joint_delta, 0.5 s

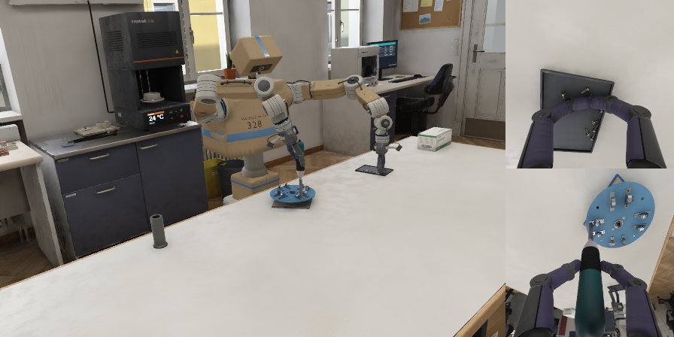R joints 123 29 -115 82 -58 33 -8, 503 -179 187, 13 37 -92, -94 34 1, 24, tips 0 -19 145, 0 21 146. L joints 103 31 -126 66 -60 21 -117, 499 345 1, 3 -7 -100, 40 -91 7, 0, tips 0 7 130, 0 -6 130. Torso joints 395. Base. Camera 1536 -1216 643, -75 59 -31, 63 77 -7

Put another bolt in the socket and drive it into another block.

R500500500500500500500485t500527487i500459477 L516504502510488504502500t500498499i500504498 B500500500
